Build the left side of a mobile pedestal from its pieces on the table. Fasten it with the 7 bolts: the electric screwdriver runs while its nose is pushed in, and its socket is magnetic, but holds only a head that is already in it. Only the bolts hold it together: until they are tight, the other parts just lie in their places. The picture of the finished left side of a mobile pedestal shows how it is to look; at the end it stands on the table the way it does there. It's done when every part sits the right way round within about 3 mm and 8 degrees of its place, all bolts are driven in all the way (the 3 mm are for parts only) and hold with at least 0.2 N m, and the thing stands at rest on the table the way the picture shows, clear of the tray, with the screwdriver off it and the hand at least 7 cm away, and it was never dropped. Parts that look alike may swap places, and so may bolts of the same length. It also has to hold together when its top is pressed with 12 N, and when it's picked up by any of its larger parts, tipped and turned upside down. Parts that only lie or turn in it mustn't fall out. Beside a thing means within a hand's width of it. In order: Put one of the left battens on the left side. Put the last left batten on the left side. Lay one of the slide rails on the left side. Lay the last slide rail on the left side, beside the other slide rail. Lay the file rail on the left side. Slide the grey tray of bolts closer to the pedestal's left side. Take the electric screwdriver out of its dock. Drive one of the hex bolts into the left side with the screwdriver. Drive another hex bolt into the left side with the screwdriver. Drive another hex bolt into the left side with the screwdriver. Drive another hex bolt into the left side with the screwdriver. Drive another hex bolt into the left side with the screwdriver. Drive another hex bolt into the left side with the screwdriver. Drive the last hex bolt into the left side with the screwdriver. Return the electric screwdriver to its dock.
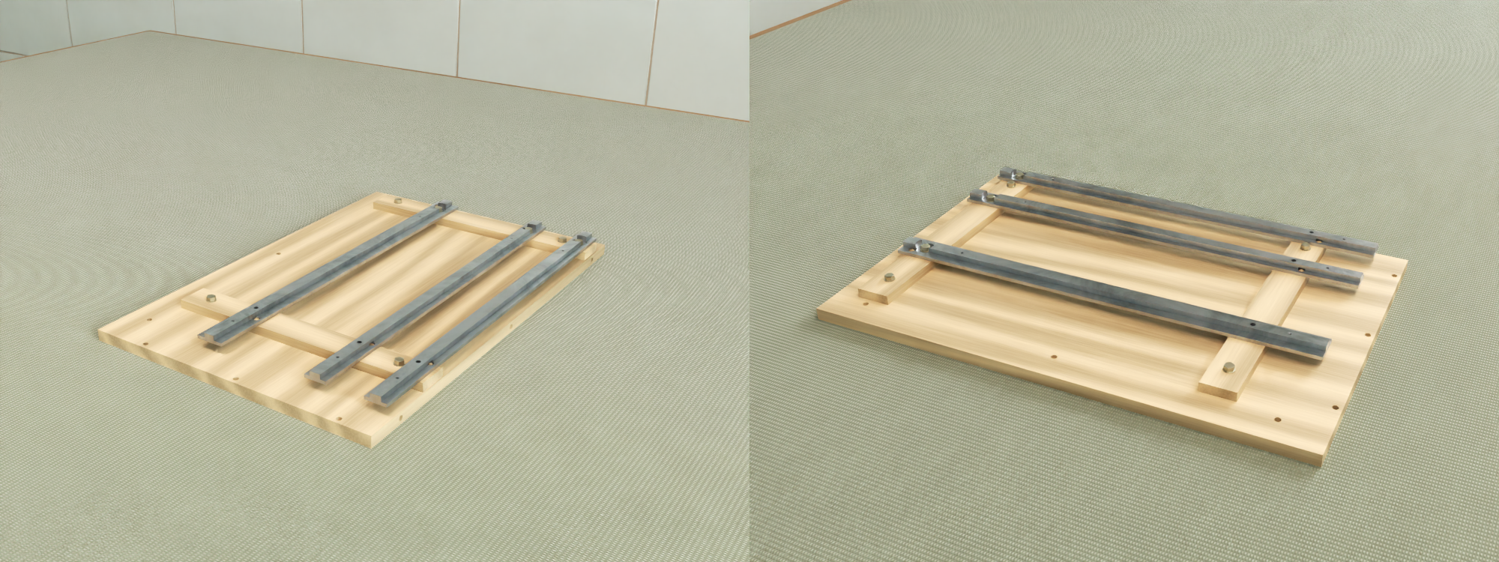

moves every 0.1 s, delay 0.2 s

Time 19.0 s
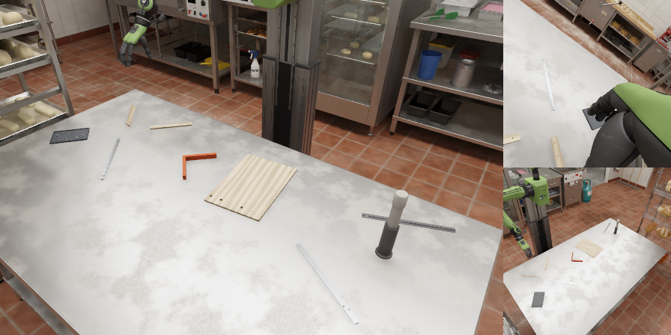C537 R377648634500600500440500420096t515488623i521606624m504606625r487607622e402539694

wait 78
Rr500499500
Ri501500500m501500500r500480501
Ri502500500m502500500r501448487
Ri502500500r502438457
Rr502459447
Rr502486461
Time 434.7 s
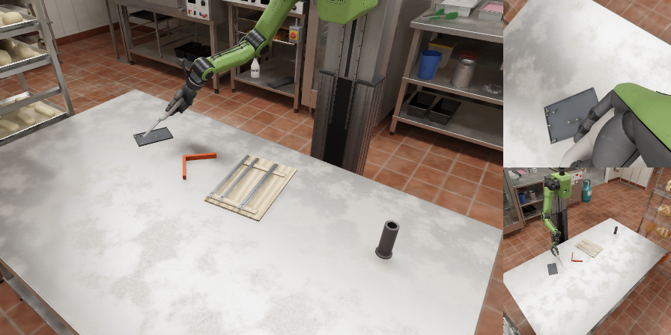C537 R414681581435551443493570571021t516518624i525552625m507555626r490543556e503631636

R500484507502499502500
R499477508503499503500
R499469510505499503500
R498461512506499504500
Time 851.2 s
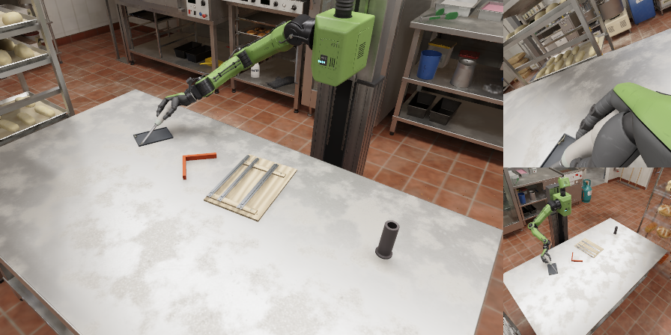C537 R400697600449550430424512564021t516521624i524557625m506558625r489543556e489662675

R500499498
R500499498
R500499498
R499499498501500500500
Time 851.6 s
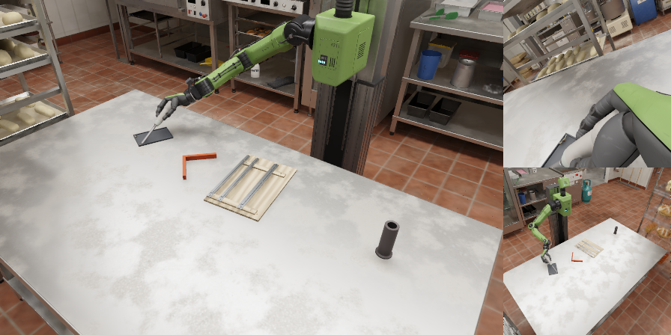C537 R400697599450551430423511563021t516521624i524557625m506558625r489543556e489663674

R499499498
R499499498
hold
hold
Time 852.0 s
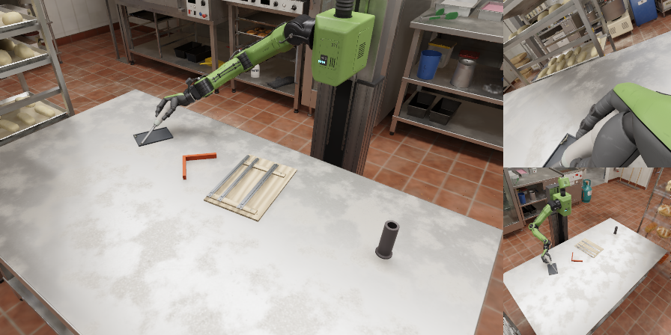C537 R400696599449551430423510563021t516521624i524557625m506558625r489543556e489664673

hold
hold
hold
hold
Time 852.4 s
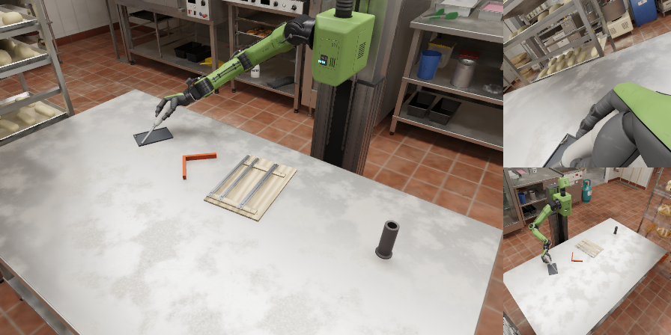C537 R400696599449551430423510563021t516521624i524557625m506558625r489543556e489664673

Rt501519496
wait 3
R501500497500502499500
R503499496499504498500
R502498496
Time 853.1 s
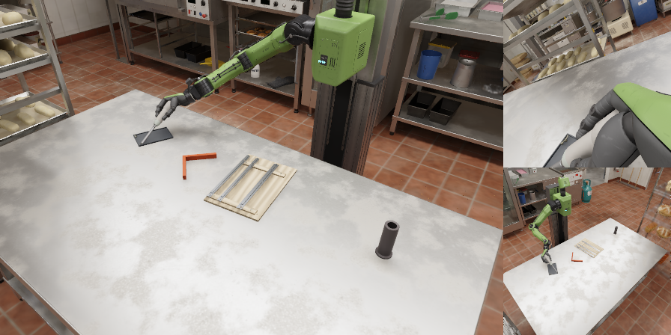C537 R400696599449551431424510564021t516521624i524557625m506558625r489543556e489664673

R500497497
R499496498
R498495498500499501500
R498495498
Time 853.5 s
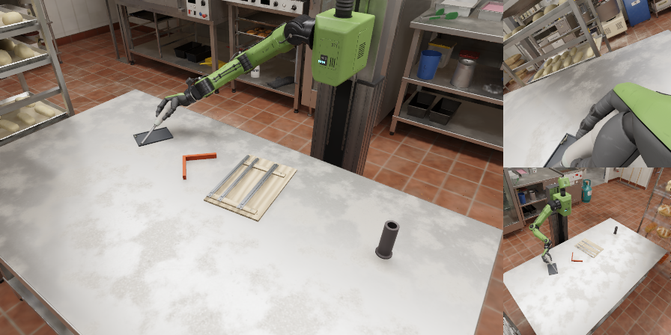C537 R400696598448551432426512566021t515521624i524557625m506558625r489543556e489665672

hold
R500497500500500500500
hold
R502497502
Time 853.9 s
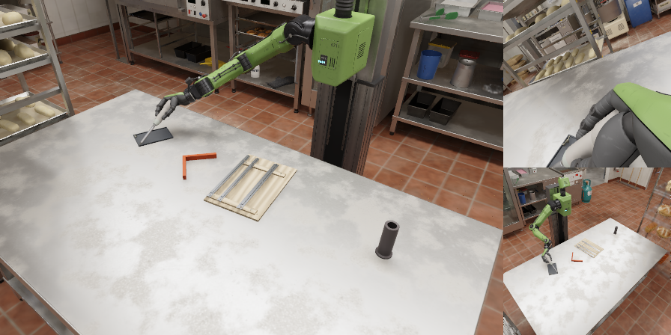C537 R400695598448551432425510566021t515521624i524557625m506558625r489543556e489665672

R503498503
R504498504
R505498505
R505499505
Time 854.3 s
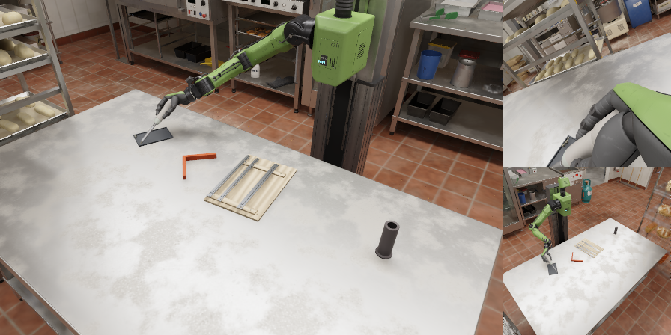C537 R401694599448551432425510565021t516521624i524557625m506558625r489543556e489663674

R504501504499500499500t503519496
R503501505
R503499507
R502499508
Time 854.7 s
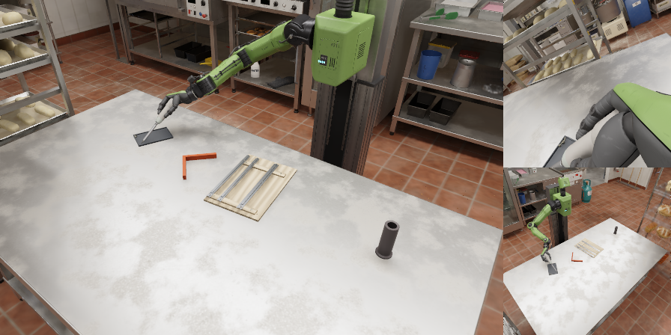C537 R402694601448551431425511565021t516521624i524557625m506558625r489543556e488660677

R501499507
hold
hold
hold
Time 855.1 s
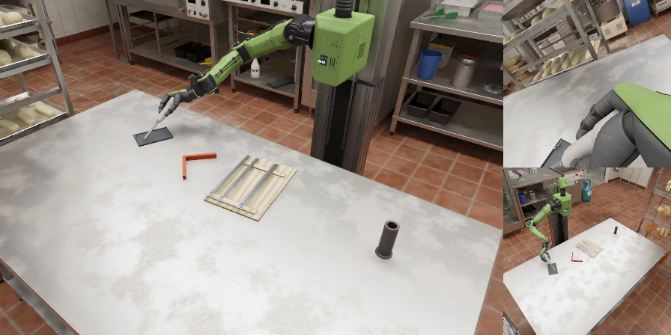C537 R402694604448551431425511565021t516521624i524557625m506558625r489543556e487655679

R501499500
hold
hold
hold
hold
Rt501519496
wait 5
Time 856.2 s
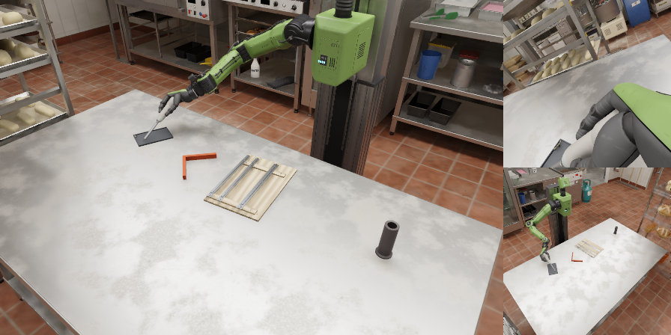C537 R402694604448551431425511565021t516521624i524557625m506558625r489543556e487655679

hold
hold
hold
hold
hold
Rt502519495
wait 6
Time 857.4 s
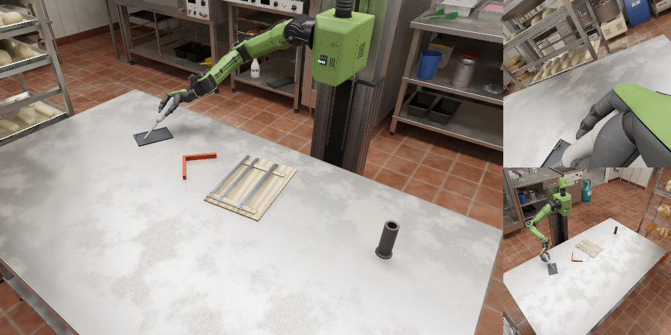C537 R402694604448551431425511565021t516521624i524557625m506558625r489543556e487655679

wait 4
R501497499501500500500
R501493496501500501500
R503488491502499502500
R504484486504498503500
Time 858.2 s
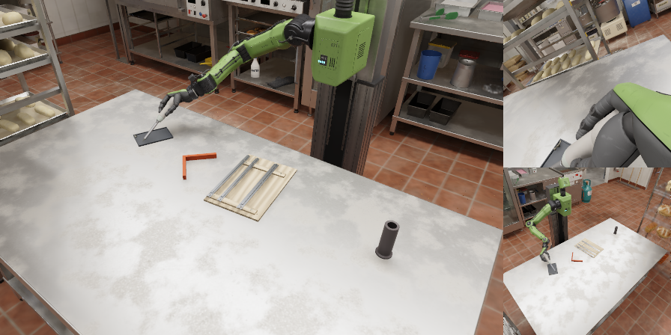C537 R402694603448551432425511566021t516521624i524557625m506558625r489543556e487656679

R507481479505497503500
R510482471507496503500
R513484465509494502500
R515487461510493501500
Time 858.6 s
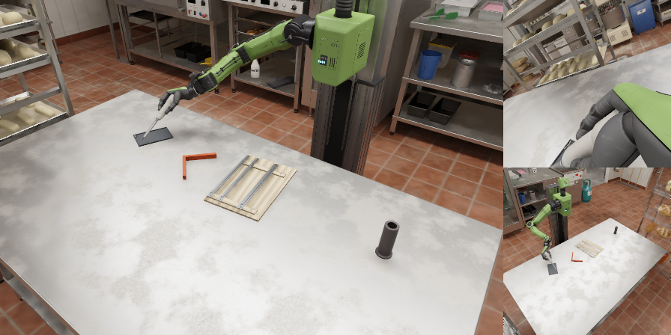C537 R404687597448553433423504564021t516521624i524557625m506558625r489543556e487661674

R515489460510492499500
R514490460510491499500
R512489459511490498500
R511488459511490497500
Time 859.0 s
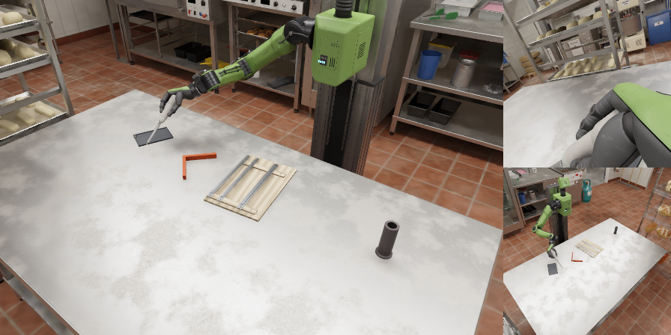C537 R410683581455563437417495555021t516521624i524557625m506558625r489543556e489674657

R511487458512489497500
R511487458512487497500
R512486458512486497500
R512487459512485497500
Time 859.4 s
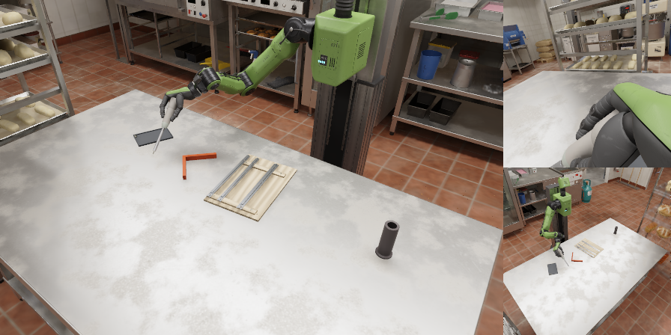C537 R415678564467575442409491540021t516521624i524557625m506558625r489543556e489680635

R512487462512485497500
R512488464511485498500
R512489466510484498500
R513492466510484499500
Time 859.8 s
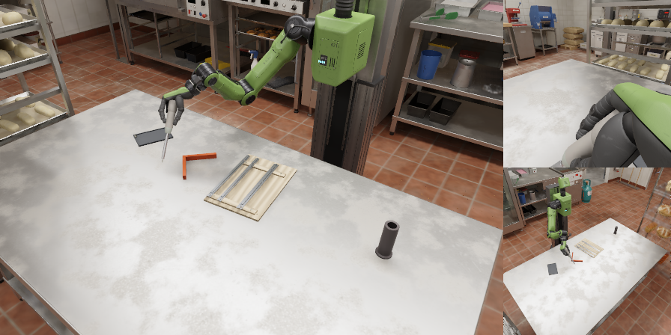C537 R420674548482585451402490519021t516521624i524557625m506558625r489543556e489678614

R514493467510483499500
R515493467509483500500
R516492468508483500500
R516493468508483500500
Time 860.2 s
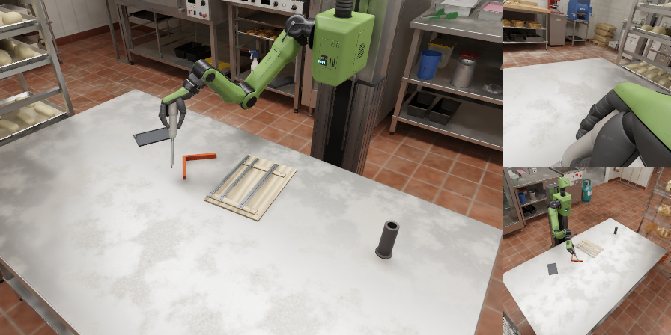C537 R426671534494592461401491493021t516521624i524557625m506558625r489543556e490674600

R516494467507483501500
R517495467507483502500
R519496468507482502500
R520495469507482502500
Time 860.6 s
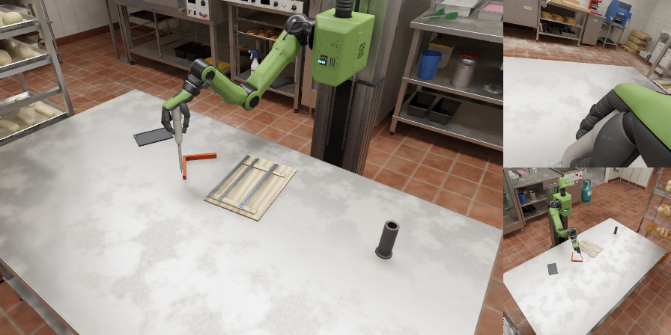C537 R433669521501596472405492468021t516521624i524557625m506558625r489543556e493669588

R521496470506483502500
R521497471506483503500
R522498471506482503500
R523498471505482503500
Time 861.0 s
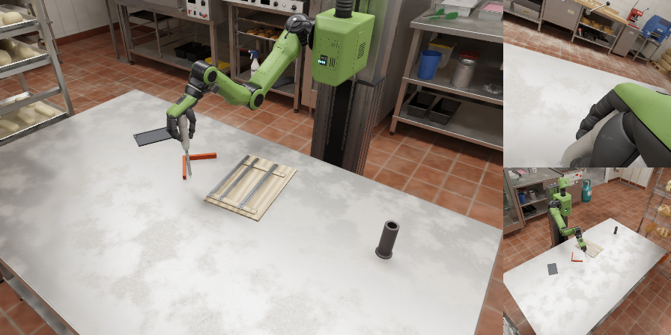C537 R441668509504598482417493445021t516521624i524557625m506558625r489543556e497663578

R523498472505483504500
R523499473505483504500
R522500476505484504500t501519496
R520498480504486503500
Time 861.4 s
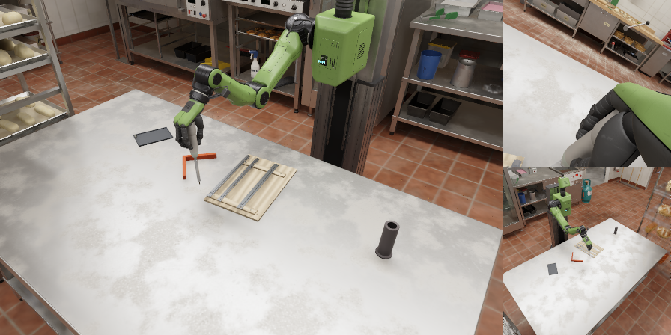C537 R450668497502600492434495425021t516521624i524557625m506558625r489543556e501658570

R516498485503489503500
R512497489502492502500
R509499493501494501500
R508498494501496501500
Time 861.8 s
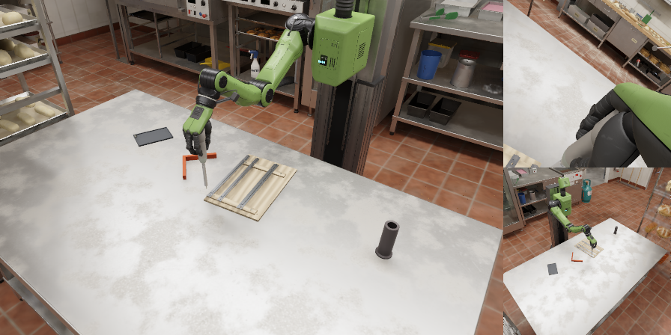C537 R457668490498600498450497414021t516521624i524557625m506558625r489543556e504654566

R507500495501497501500
R505502496501497501500
R504503497
R503501498500499500500
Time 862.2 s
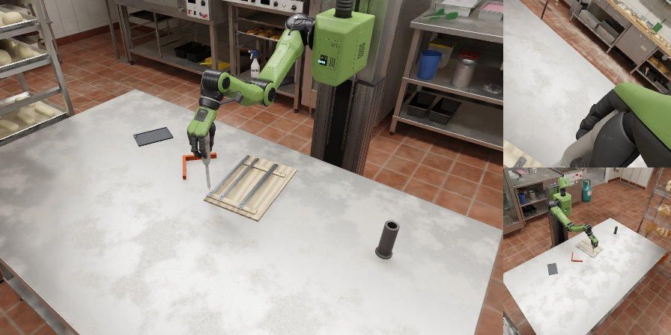C537 R460668487497600499455498411021t516521624i524557625m506558625r489543556e505653564

hold
hold
hold
R500499501
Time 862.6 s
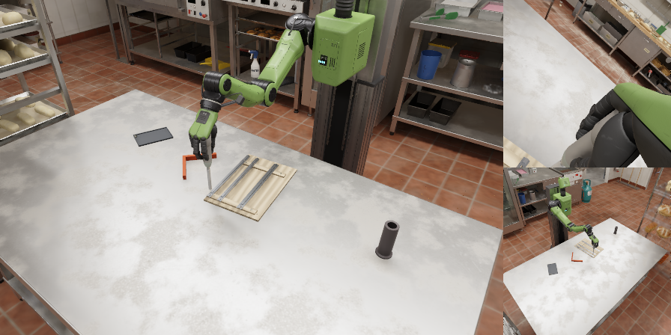C537 R460669486497600499457498410021t516521624i524557625m506558625r489543556e506654564

hold
Ri499492497
hold
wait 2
R500500500
